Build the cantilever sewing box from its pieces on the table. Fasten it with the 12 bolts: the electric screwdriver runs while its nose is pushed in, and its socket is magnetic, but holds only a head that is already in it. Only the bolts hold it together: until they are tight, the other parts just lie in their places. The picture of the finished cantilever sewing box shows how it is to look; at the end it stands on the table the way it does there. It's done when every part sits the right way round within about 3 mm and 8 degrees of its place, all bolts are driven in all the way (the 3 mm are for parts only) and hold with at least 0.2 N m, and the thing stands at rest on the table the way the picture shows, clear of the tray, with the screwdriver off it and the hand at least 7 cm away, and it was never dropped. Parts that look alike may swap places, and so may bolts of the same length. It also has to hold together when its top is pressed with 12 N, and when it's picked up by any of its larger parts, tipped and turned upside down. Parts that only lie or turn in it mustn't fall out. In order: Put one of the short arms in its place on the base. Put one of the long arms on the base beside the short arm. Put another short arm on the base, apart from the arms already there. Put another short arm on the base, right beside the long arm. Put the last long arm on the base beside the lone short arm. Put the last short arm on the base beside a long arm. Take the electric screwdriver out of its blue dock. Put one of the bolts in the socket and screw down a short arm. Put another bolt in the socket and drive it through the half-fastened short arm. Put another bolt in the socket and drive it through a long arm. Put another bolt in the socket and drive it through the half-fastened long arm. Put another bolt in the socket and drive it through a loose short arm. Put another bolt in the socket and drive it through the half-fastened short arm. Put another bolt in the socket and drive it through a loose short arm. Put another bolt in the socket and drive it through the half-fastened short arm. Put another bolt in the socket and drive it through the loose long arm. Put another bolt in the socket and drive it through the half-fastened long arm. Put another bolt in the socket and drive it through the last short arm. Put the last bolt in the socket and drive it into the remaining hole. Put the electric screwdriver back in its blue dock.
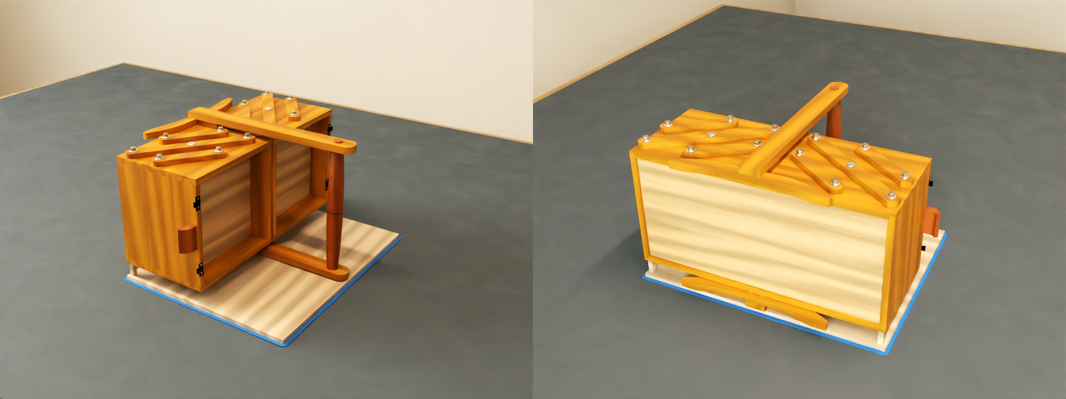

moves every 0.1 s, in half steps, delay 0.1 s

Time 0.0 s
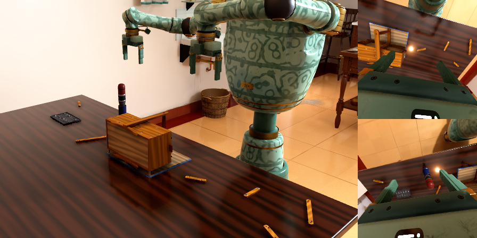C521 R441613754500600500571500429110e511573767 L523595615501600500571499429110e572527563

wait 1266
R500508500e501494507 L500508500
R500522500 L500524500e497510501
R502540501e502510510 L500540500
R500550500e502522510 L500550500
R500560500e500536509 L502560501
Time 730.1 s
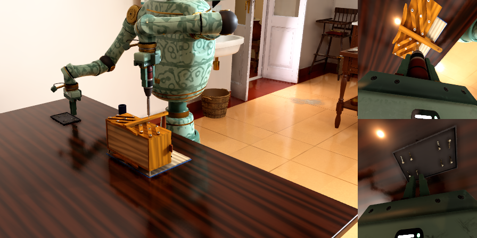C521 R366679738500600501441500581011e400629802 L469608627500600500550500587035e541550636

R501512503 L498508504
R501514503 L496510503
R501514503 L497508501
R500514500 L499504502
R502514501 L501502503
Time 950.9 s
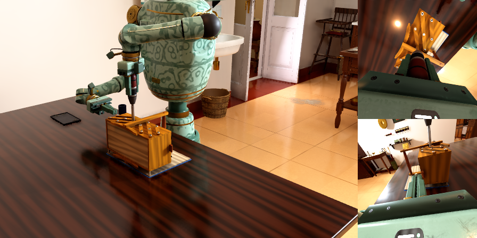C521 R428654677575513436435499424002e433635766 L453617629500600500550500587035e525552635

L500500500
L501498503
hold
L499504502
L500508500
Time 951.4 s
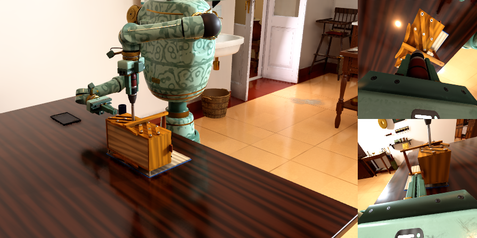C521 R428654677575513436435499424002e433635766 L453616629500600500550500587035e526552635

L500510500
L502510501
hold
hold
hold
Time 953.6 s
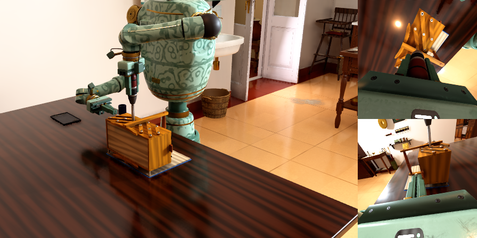C521 R428654677575513436435499424002e433635766 L453617629500600500550500587035e526552635

hold
hold
hold
hold
hold
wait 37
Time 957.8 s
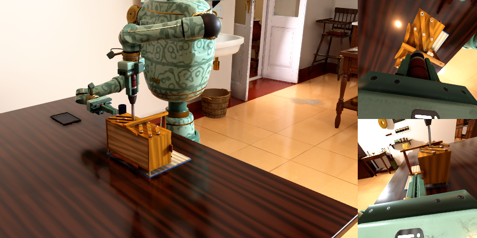C521 R428654677575513436435499424002e433635766 L453617629500600500550500587035e526552635

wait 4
L500504500
L500498500
L500490500
L499484502
L496476509
L490470520
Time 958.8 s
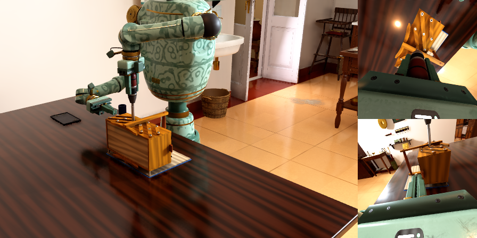C521 R428654677575513436435499424002e433635766 L453615629500600501550499587035e526552635

L481476538
L472484553
L462492573
L456496585
L452498592
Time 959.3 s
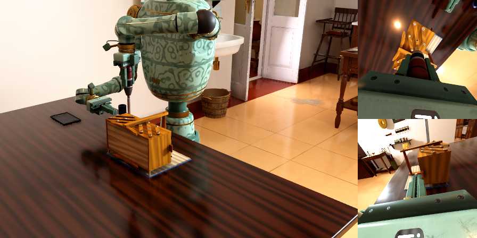C521 R428654677575513436435499424002e433635766 L447611639500600500550500587035e520549636

L451498594
L451500596
L451502594
L459500584
L466498570
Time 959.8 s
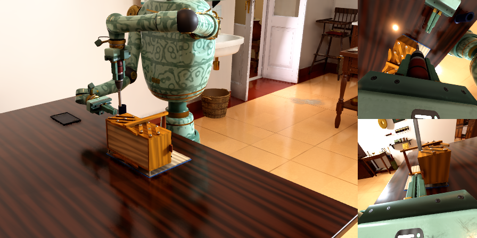C521 R428654677575513436435499424002e433635766 L435611663500600500550500587035e503549640

L476498548
L485498531
L493498514
hold
hold
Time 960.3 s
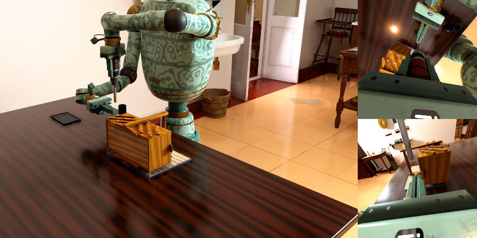C521 R428654677575513436435499424002e433635766 L429612675500600500550500587035e494550644

hold
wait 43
R502496501
R502494501
R503490499
R504486497
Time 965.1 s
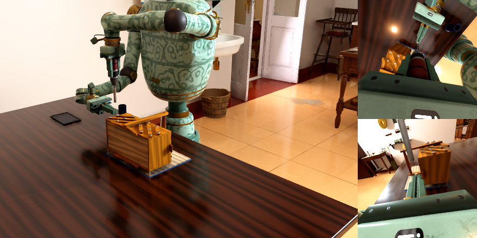C521 R428654677575513436435499424002e433635766 L429612675500600500550500587035e494550644

R505480498
R507478499
R504480500
R504482500
R503486499
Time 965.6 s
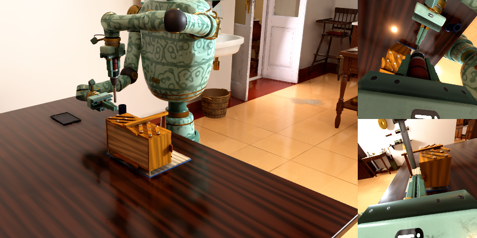C521 R429649676575513436435499424002e434636766 L429612675500600500550500587035e494550644

R503488499
R500490500
R499492502
R499494502
R502494501
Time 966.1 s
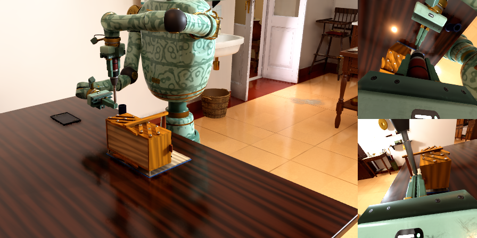C521 R429647676575513436435499424002e434636767 L429612675500600500550500587035e494550644

R502494501
R502492501
R500492500
R500490500
R500490500
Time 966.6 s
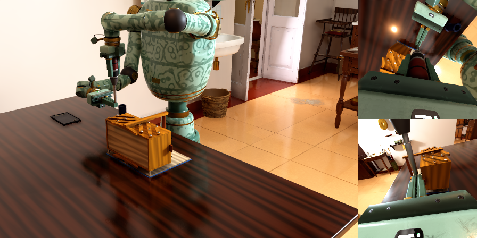C521 R429645676575513436435499424002e434636767 L429611675500600500550500587035e494549644

R502488501
R502488501
R502488501
hold
R500492500
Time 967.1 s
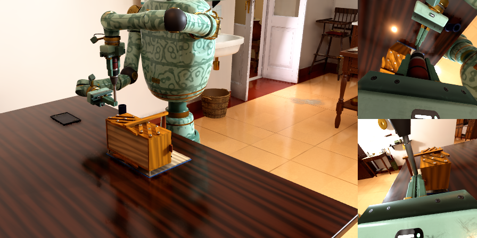C521 R429644676575514436435499424001e434636767 L429611675500600500550500587035e494549644

hold
hold
R502498501
R502500501
R502502501
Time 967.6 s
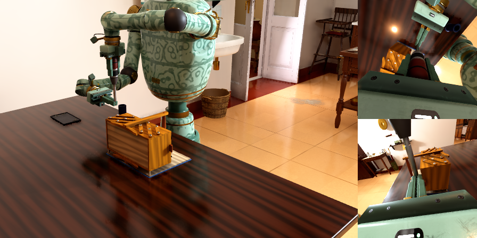C521 R429644676575513436435499424002e434636767 L429611675500600500550500587035e494549644

R500502500
R500502500
hold
hold
hold
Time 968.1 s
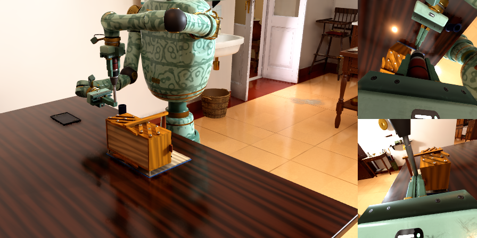C521 R429645676575513436435499424001e433636767 L429611675500600500550500587035e494549644

hold
hold
hold
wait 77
R500498500500500500515
R502500501
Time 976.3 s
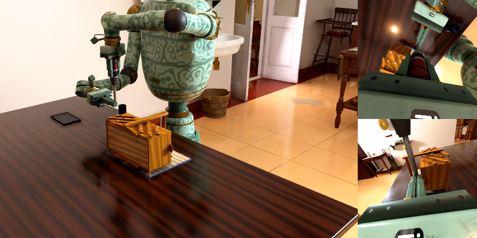C521 R429645676575513436435499424002e433636767 L429611675500600500550500587035e494549644

hold
R500502504 L500494500
R496500505 L500490500
R491504509 L500484500
R487506514499500502500 L501480498
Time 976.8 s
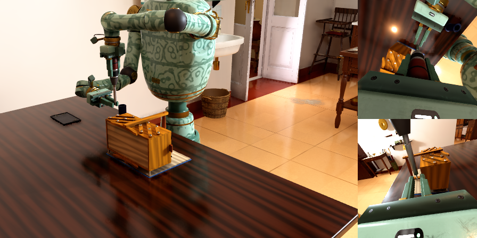C521 R429645676575513436435499424016e433636767 L429611675500600500550500587035e494549644

R478510523496498507500 L502476487
R468514529495498515500 L501476471
R456522539491496527500 L501480449
R448526548486494538500 L502484428
R440530553484492546500e471502528 L503488412
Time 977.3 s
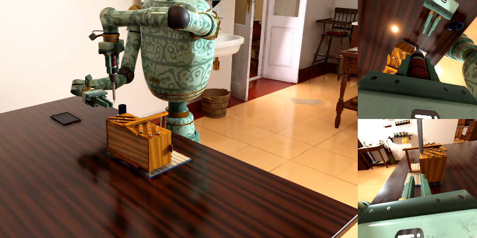C521 R420649684574521436438486423016e429637771 L429606667500600500550500587035e497547643

R439532557482488551503 L503490403
R437532556482486554500 L503494408
R434534557482484554495e471500528 L500496422
R433534559485480553500 L501502443
R435532559486478551500 L501504462
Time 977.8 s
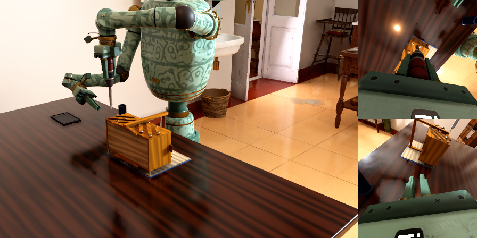C521 R403658698567544440463450422014e421637779 L429605644500600501550499587035e502546641

R434530561486476551500e475496523 L501506480
R434532561486474551500 L501506494
R435532559489472550500 L500506500
R433532559491472549497e480494517
R433530559492470547500 L501500503
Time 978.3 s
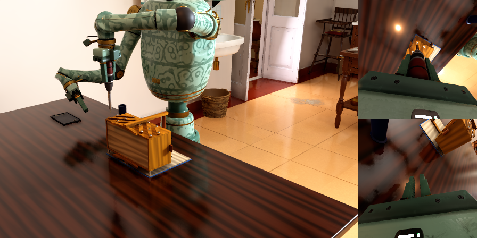C521 R386666713555565447508433426014e414636786 L429607640500600500550500587035e502548641

R434530561492468547500
R442530554495470542500
R451530545496474536500e493496505
R464526532498480526500
R477522520500486518503
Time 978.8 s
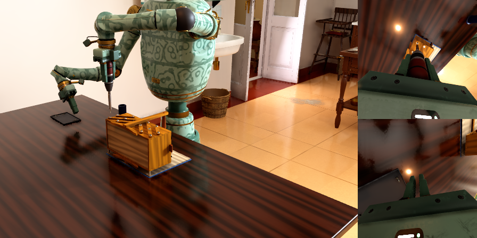C521 R370674727540580456552441438011e410634789 L429608641500600500550500587035e502548641

R488518512
R496512505500498504496
hold
hold
hold
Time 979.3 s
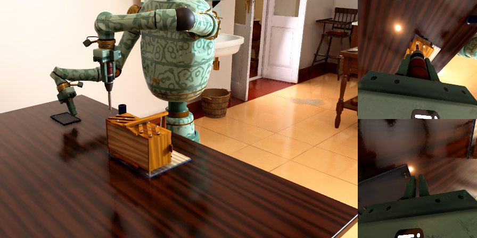C521 R368677729538582458556443440010e410634789 L429608641500600500550500587035e502548641

hold
hold
hold
hold
hold
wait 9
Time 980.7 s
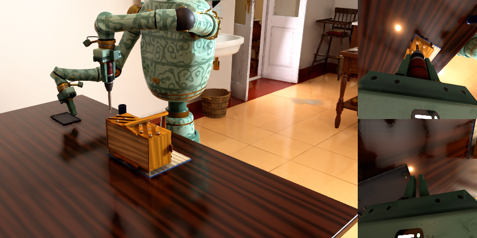C521 R368677729538582458556443440010e410634789 L429608641500600500550500587035e502548641

hold
hold
hold
hold
hold
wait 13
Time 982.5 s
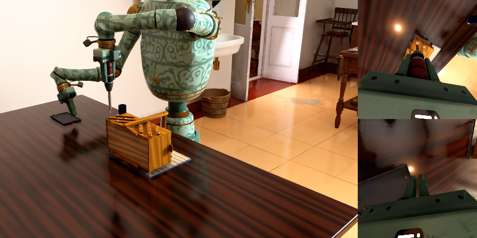C521 R368677729538582458556443440010e410634789 L429608641500600500550500587035e502548641

hold
hold
hold
hold
hold
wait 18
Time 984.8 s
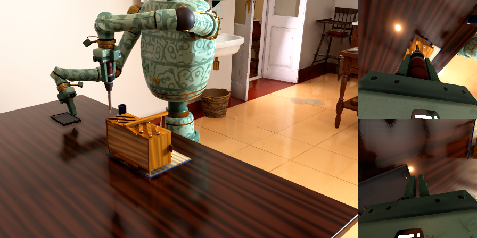C521 R368677729538582458556443440010e410634789 L429608641500600500550500587035e502548641

hold
hold
hold
hold
hold
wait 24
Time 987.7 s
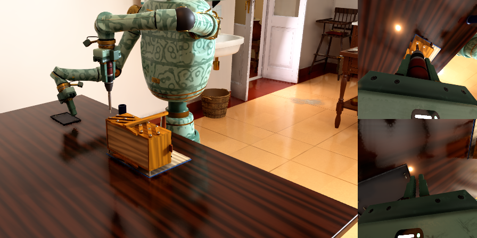C521 R368677729538582458556443440010e410634789 L429608641500600500550500587035e502548641

hold
hold
hold
hold
hold
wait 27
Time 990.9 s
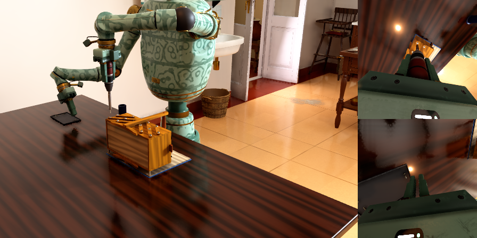C521 R368677729538582458556443440010e410634789 L429608641500600500550500587035e502548641

hold
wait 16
R500500500
R500502500 L499498502
R502506501 L499502502
R502510501 L499508502
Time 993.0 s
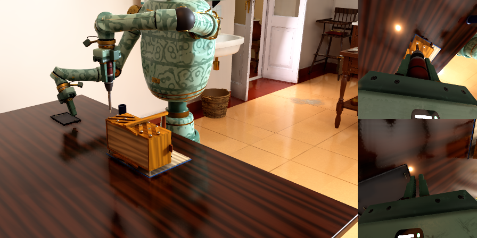C521 R368677729538582458556443440010e410634789 L429608641500600500550500587035e502548641

R502512501 L499510502
R500514500 L498510504
R499516502 L499506502
R499514502 L501504503
R499510502 L502502501
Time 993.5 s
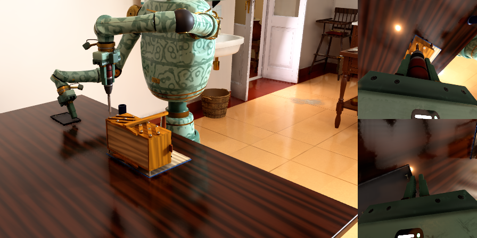C521 R368681729538582458556443440010e410634789 L428611641500600500550500587035e501549641

R500508500 L502502501
R500506500 L500502500
R501506503 L500504500
R498504504 L501502503
R497502505 L501502503
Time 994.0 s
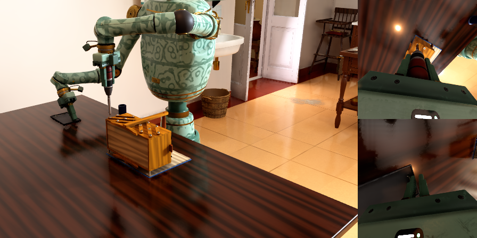C521 R368683729538582458556443440010e410634789 L428612641500600500550500587035e501550640

R495500506 L502502501
R496500507
R495496506 L502500501
R495494506
R496490505502500501500
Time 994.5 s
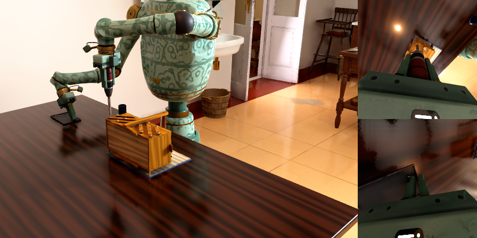C521 R367683730538582458556443440010e409634789 L428613641500600500550500587035e501551640

R498488504506500505500
R498488504510500512500
R497492505516498517500e510506498
R496494507522498520500
R497494505526498524500
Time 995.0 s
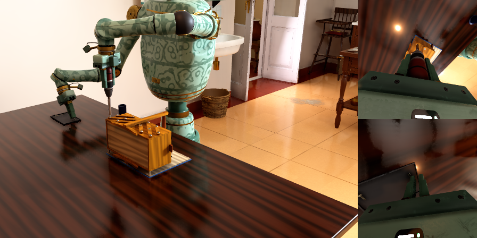C521 R366681731532588464560452436010e410634790 L428614641500600500550500587035e501551640

R497496505529496528500
R496496507529496528500
R496494507527496527500
R497494505524496523500
R497494505522498520500
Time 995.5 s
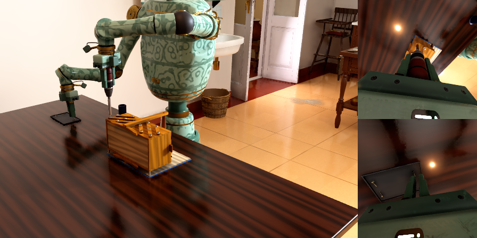C521 R365680732510599487570484430010e412635789 L428614641500600500550500587035e501551640

R498496504515498514500
R498498504509498509500
hold
hold
hold
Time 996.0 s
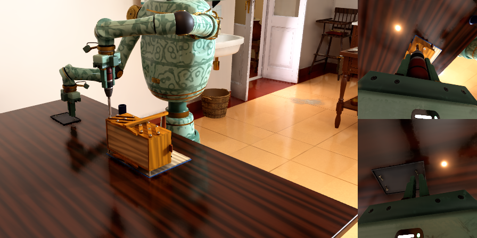C521 R364679733499600500572500430010e412635787 L428614641500600500550500587035e501551640

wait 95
R502502501500498500500 L500498500
R502506501500494500500 L500500500
R500510500500490500500
R500514500500488500500 L502500501
R500516500500488500500
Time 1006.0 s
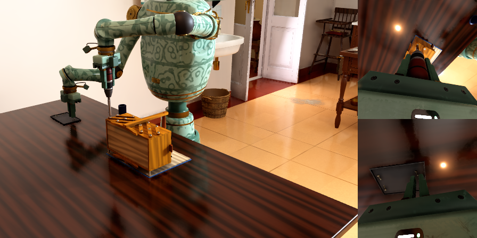C521 R364681733500600500575500434010e412635788 L428614641500600500550500587035e501551640

R500514500500488500500
R500512500499492502500 L502498501
R502510501499494502500 L501498503
R501508503
R502506501
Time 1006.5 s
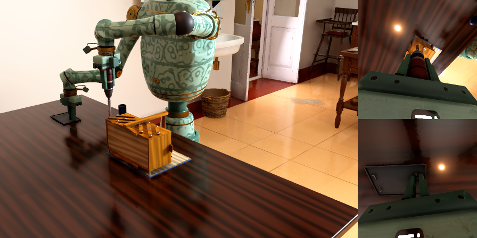C521 R364684733499600500580500440010e411635789 L428614641500600500550500587035e501552640

R502504501
R502504501 L500498500
hold
L502500501
L502502501
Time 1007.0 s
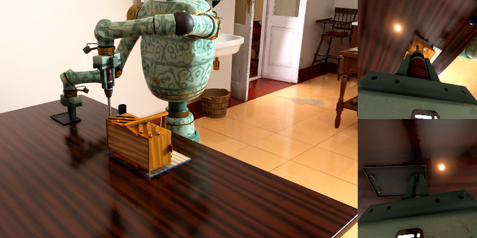C521 R364685733499600499580500440010e411635789 L428614641500600500550500587035e501552640

R500500500500500500490 L502506501
L500510500
L500510500
L500510500
hold
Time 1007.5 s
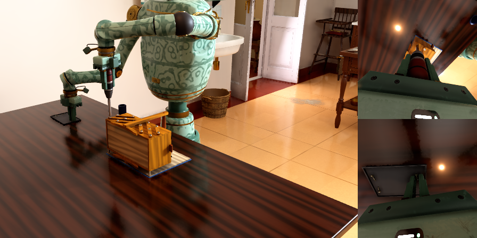C521 R364685733499600499580500440010e411635789 L428615641500600500550500587035e501552640

hold
hold
L500508500
hold
R500496500
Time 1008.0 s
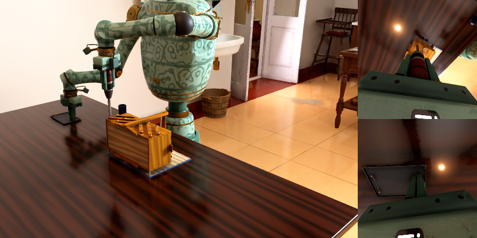C521 R365685733499600499580500440002e411635789 L428615641500600500550500587035e501552640

R501490498501502498500
R504482495499504497500
R512478490496508494500
R524476483493516488500 L500508500
R537476469489524481500
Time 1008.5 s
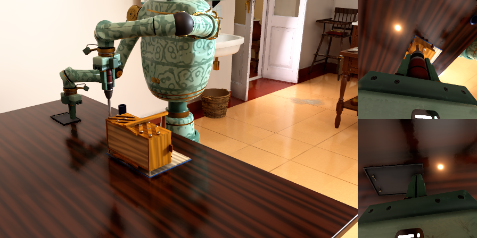C521 R367681731504600497576495435002e412635787 L428616641500600500550500587035e501552640

R548476457486532475500
R553478450484538470500
R557478448484540465500 L500508500
R560476447485540462500
R560474447488538461500 L500508500
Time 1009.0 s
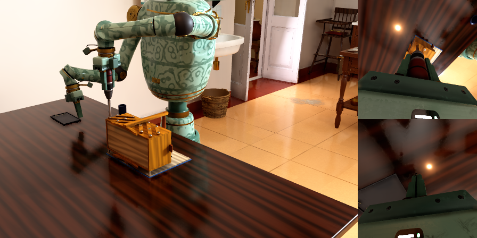C521 R379676720524595480550470419002e418636780 L428616641500600500550500587035e501552640

R560474447489538459500
R558476446492538458500e529498468
R558474446493536456500 L500508500
R558472446495532455500
R557472448496530454500
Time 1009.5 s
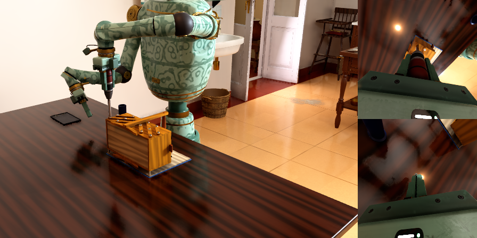C521 R394670706547579461506453412002e425636772 L428616641500600500550500587035e500552640

R559472449498530450500e512502495 L500508500
R558472450500528451500
R557474452502526450500
R559472449501524447500
R556472450503522448500e514498494 L501508498
